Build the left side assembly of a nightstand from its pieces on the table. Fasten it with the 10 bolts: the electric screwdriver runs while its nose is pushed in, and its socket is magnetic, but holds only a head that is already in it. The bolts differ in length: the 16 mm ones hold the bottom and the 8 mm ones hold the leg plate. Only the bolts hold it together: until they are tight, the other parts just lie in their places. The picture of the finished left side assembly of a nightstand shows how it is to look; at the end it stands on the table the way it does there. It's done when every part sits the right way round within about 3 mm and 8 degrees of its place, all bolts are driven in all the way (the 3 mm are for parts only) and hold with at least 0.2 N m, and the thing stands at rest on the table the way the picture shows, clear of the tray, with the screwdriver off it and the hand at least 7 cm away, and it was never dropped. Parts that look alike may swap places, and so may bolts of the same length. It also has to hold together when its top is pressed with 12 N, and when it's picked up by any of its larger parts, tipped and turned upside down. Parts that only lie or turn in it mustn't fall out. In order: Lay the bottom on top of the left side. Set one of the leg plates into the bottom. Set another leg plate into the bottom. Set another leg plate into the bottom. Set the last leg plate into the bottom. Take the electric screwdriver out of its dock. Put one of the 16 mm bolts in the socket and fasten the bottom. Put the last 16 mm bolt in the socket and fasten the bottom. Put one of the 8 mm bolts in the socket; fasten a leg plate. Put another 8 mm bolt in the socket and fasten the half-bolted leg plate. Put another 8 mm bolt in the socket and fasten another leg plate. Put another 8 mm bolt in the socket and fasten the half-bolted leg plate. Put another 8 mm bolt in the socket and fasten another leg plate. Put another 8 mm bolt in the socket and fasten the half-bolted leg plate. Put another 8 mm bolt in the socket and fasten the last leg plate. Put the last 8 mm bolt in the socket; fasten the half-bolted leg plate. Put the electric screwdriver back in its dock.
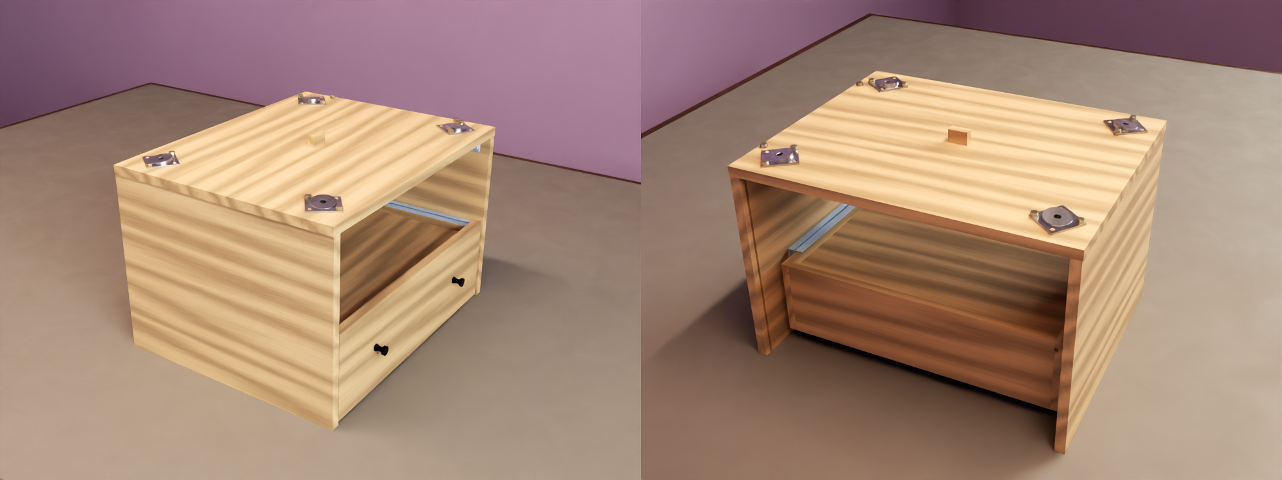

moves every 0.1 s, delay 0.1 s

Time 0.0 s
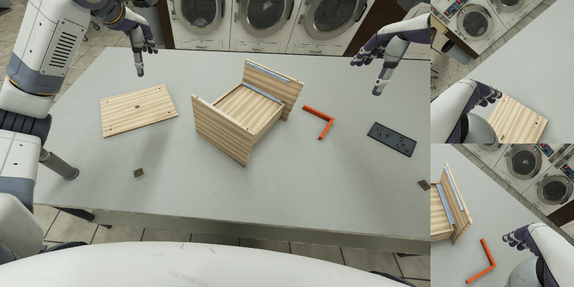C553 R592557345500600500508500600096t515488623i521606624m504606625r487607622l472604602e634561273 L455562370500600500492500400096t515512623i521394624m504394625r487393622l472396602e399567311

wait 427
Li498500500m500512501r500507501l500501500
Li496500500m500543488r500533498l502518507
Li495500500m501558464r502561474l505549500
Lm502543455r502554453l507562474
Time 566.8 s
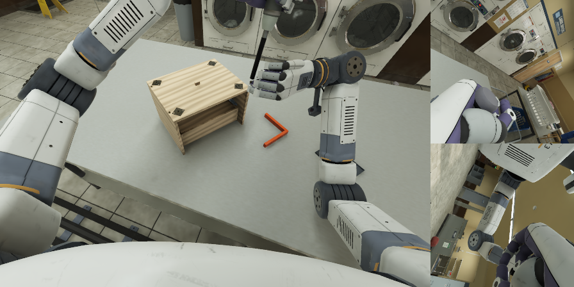C553 R522561341409515538460476412000t518541606i519554607m507544564r490542557l478541551e581610288 L544514340584502446447483417000t535435602i520461567m505462567r491467563l478469561e424554324

L500503500
Rt499503498 L500502500
L499501500t498497498
L500501499
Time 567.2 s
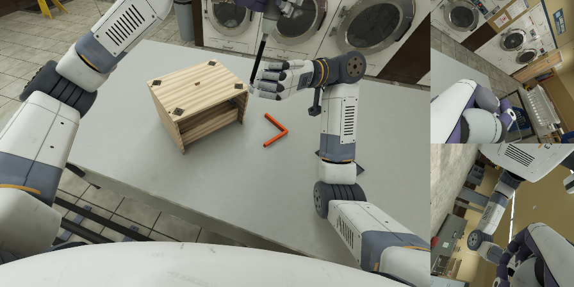C553 R522561341409515538460476412000t518541606i519554607m507544564r490542557l478541551e581610288 L545515340584502446447483417000t535435602i520461567m505462567r491467563l478469561e424555324

hold
R500499499499504499500 L500501499
R500499499498510498500
R500499499497514497500 L500500499500500501500
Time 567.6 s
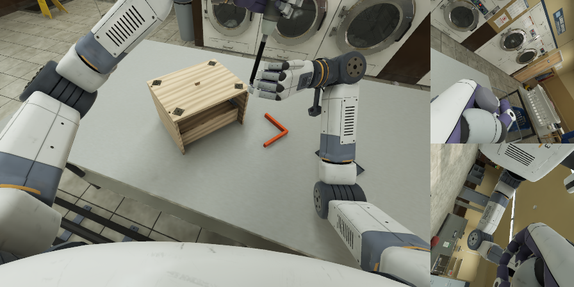C553 R522561341409516539458476413000t518541606i519554607m507544564r490542557l478541551e582610287 L545516340584502446447483417000t534435602i520461567m505462567r491467563l478469561e424555324

R499499499497515496500 Lt499497498
hold
R500500500501499500500
R501500501502491502500 L499501501
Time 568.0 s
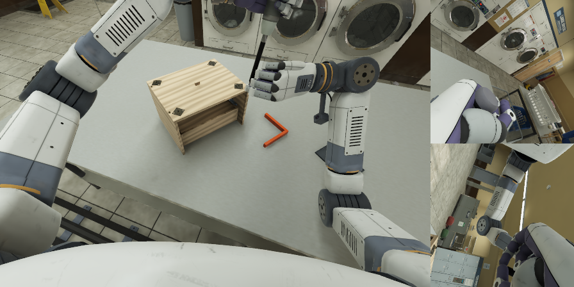C553 R522561341418521554442475422000t517541606i519554607m507544564r490543557l478541551e584613283 L545516340584503446447483417000t534435602i520461567m505462567r491467563l478469561e424555324

R500500501502488503500t501504498
R500500500502488503500 L500500500
R500500500502490503500 Ll499491486
R500500500501495501500t500504498 L500499499
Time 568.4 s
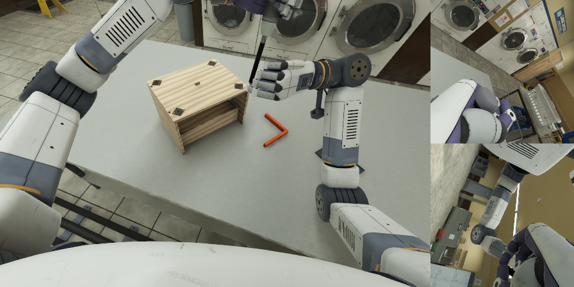C553 R522561341411517542455476414000t518541606i519554608m507544564r490542557l478541551e582611286 L544516340584502446448482417000t534435602i520461567m505462567r491467563l478469561e424556324

R499500500500502499500 L500500499t500496498i501493489
R500500499499505499500
R500500499
L500499500
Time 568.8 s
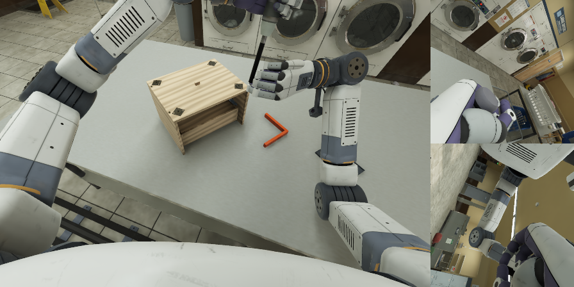C553 R522561341410516541456476414000t518541606i519554607m507544564r490542557l478541551e582611286 L544516340584503446448483417000t535435602i520461567m505462567r491467563l478469560e424556324

L500498501l500490487
L500496501
L501494500
L501493500
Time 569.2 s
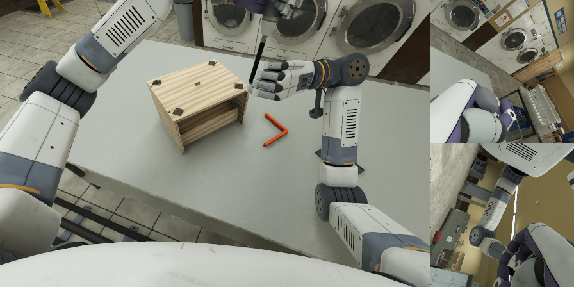C553 R522561341411516542455475414000t517541606i519554608m507544564r490542557l478541551e582611286 L544516340584502446448482417000t535435602i520461567m505462567r491467563l478469560e424555324

L501493501
hold
hold
hold
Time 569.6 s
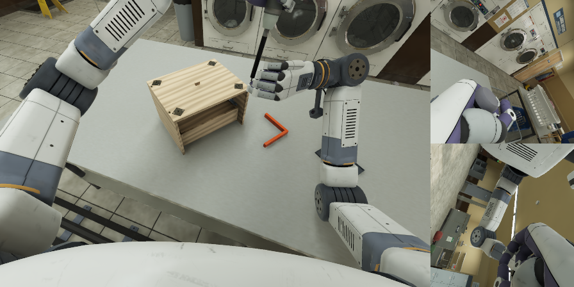C553 R522561341411516542455475414000t517542605i519553607m507544564r490543557l478541551e582611286 L545513340584502446448483417000t535435602i520461567m505462567r491467563l478469560e425554325

hold
Li500493489
hold
L500500499
hold
Lt499496497i501493489r499490490
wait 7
Lt499497498
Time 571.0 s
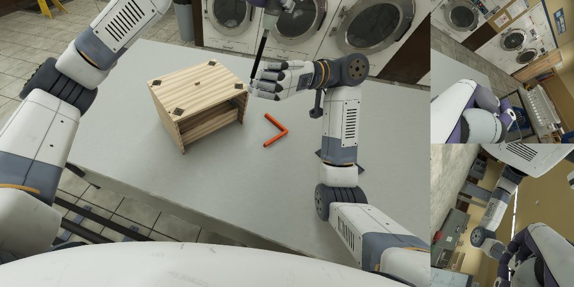C553 R522561341411516542455476414000t517542605i519553607m507544564r490542557l478541551e582611286 L545514340584502446448483417000t535435602i520461567m505462567r491467563l478469560e425554325

Lr499489491
Li501493489
hold
Ll499490488
hold
hold
hold
Ll500490487
Lr498489491
hold
hold
hold
hold
Lr499489491
hold
hold
hold
hold
Ll499490487
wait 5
Li502493489
hold
hold
Lt498496498i501493489
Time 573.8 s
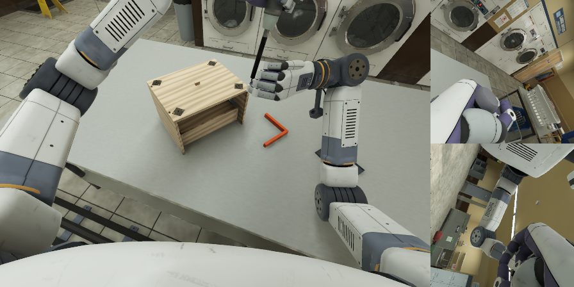C553 R522561341411516542455475414000t517542605i519553607m507544564r490542557l478541551e582611286 L545514340584502446448483417000t535435602i521461567m505462567r491467563l478469561e425554325

hold
hold
hold
hold
Lt499496498
hold
hold
hold
hold
Lt499496497
Li500493489
hold
Lr499489490
hold
Li501493489
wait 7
Lt500496497r499489491
hold
hold
hold
hold
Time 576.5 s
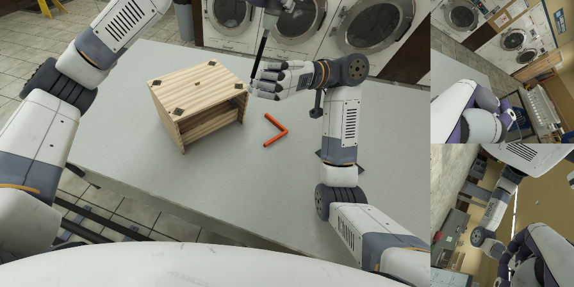C553 R522561341411516542455475414000t517542605i519553607m507544564r490542557l478541551e582611286 L545514340584502446448483417000t535435602i520461567m505462567r491467563l478469560e425554325

hold
Ll500490486
hold
hold
hold
Li502493489
hold
Lt499496498
Li501493489
hold
Ll499490487
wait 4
Lt498496497
Li500493489
hold
hold
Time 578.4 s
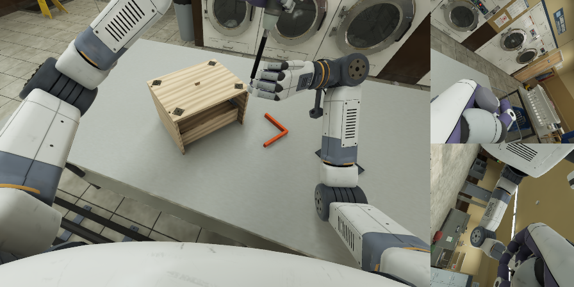C553 R522561341411516542455475414000t517542605i519553607m507544564r490542557l478541551e582611286 L545514340584502446448483417000t535435602i520461567m505462567r491467563l478469560e425554325

hold
hold
Li501493489
hold
Ll500490487
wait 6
Lt500496498
hold
hold
hold
Lt499496497l499490487
Lr498490490
Ll500490487
Ll499490487
Lr499489491
hold
hold
hold
Li502493489
hold
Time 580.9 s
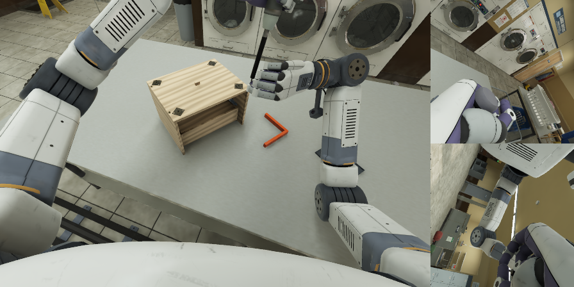C553 R522561341411516542455475414000t517542605i519553607m507544564r490542557l478541551e582611286 L545514340584502446448483417000t535435602i520461567m505462567r491467563l478469560e425554325

hold
Li501493489l500490487
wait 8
R501500499t501502499 L500498500t498497498i500493489
R507499496t501500500i500500499m500500502r500499502l500500501 L500493502
R513499495499501500500t500495501i499504500m500500504r500498506l500499503 L500491506501502500500
R519504498496504498500t500493501i499506501m499499509r500499505l501498507 L496501515502506498500t499497498l500490488
R522510502493507497500r500499503l500499504 L490514525504509496500i501493489
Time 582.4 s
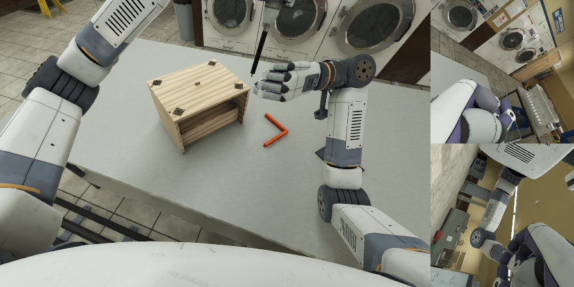C553 R524561340411517542455475414000t518541605i519554607m507544566r490541559l478541553e584611285 L545511341584502446447483417000t534435602i520461567m505462567r491467563l478469560e426553325

R522517509490510496500r500500502 L484527534505513495500
R520520513488512496500i500501500m500500502r500500502l500500502 L481533537505515494500l499490487
R520523514487513495500r500500502 L481537538506516493500
R522523513487514495500r500500502l501499502 L482538536506516493500
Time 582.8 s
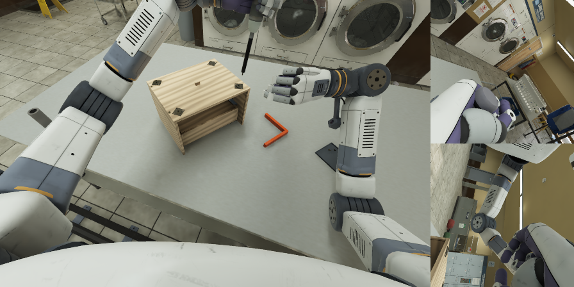C553 R534567343418527551443467425001t517535606i518559608m506543573r490541563l478540557e590612280 L539521353574500432433492427000t534435602i520461567m505462567r491467563l478469561e434567325

R523523511487514496500r500500502 L484536532506514494500l500491488
R524523510487514497500 L487534526505512495500
R524524509486513497500 L491530516504508497500
R524524508486514497500 L495527508502505498500
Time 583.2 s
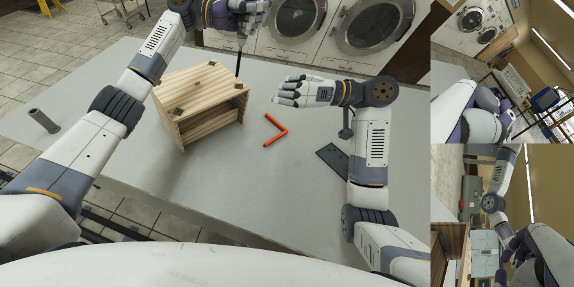C553 R543577349431542559428458445002t517535606i518560608m506543574r490541565l479539559e596614273 L531536367559499419419504441000t534435602i520461567m505462567r491467563l478469561e446570325

R524523506487514497500 L498521503t500496498
R525522505487514497500 L500514500
R526522504486514497500 L500507499
R526523503487514498500
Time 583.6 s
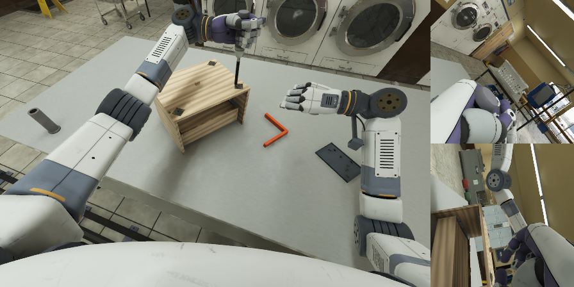C553 R556589352447559561416453473002t517535606i518560608m506543574r490541566l479539559e601615266 L530546369555499416417506445000t535435602i520461567m505462567r491467563l478469560e449571325

R526523502487514498500 L500499500501500501500
R526522501487514499500
R527522499487514499500 Li502493489r499489491
R528523497487515499500 L500500500501500500500
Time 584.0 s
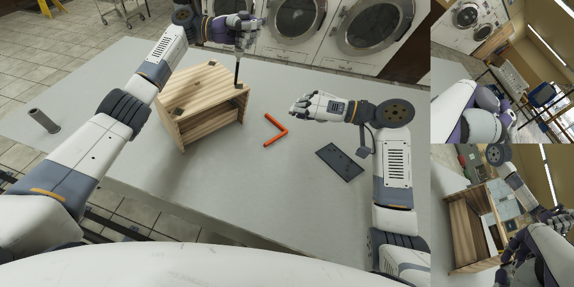C553 R567599353460571558413451500002t517535606i518560608m506543574r490541566l479539559e606615259 L529546369555500416417506445000t535435602i520461567m505462567r491467563l478469560e449571325

R528522496487515499500 Lt499496497
R528522495488515499500 L500499499i501493489
R528521494488515499500
R528521493488515499500 Ll500492488
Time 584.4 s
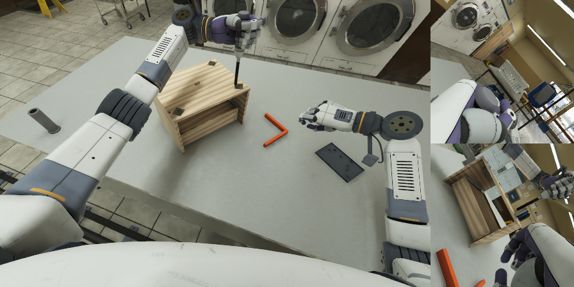C553 R580609351473582551415455527002t517535606i518560608m506543574r490541566l479539559e609614251 L529546369555500416417506445000t535435602i521461567m505462567r491467563l478469561e449571325

R528520492488515500500
R528520490488515500500
R529520489488516500500
R529520488489516499500
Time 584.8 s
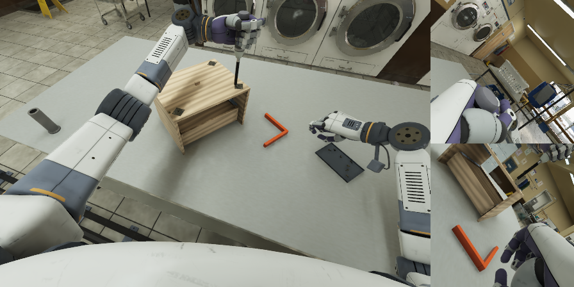C553 R592618347483590540424462552002t517535606i518560608m506543574r490541566l479539559e613614243 L529546369555500416417506445000t535435602i520461567m505462567r491467563l478469560e449572325

R529519487489516499500
R529518485489516500500e502499483
R529517484489516500500
R527517482489516500500
